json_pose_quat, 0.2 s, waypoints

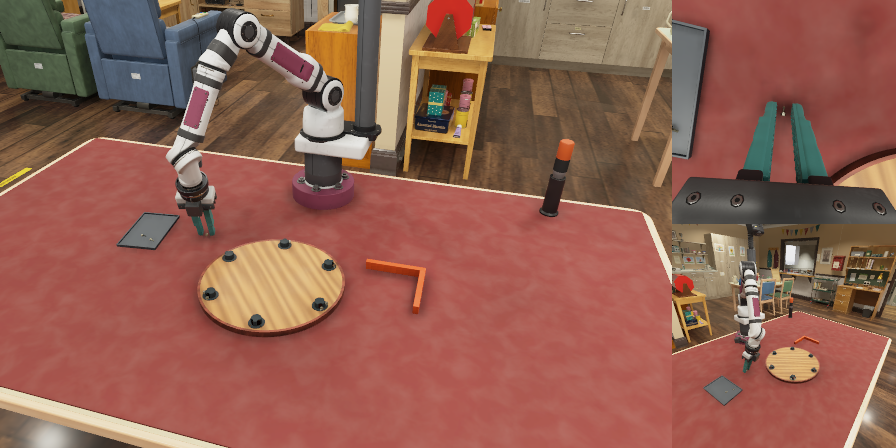R 277 -213 16, -30 -8 -95, -26 97 0, 16. Camera 1225 368 724, -81 -22 -54, -27 96 1
{"arm": {"position": [0.277, -0.213, 0.016], "rotation": [0.158, 0.130, -0.979, 0.019], "gripper": 0.016}}

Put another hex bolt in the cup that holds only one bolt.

{"arm": {"position": [0.281, -0.212, 0.016], "rotation": [0.299, 0.124, -0.945, 0.042]}}
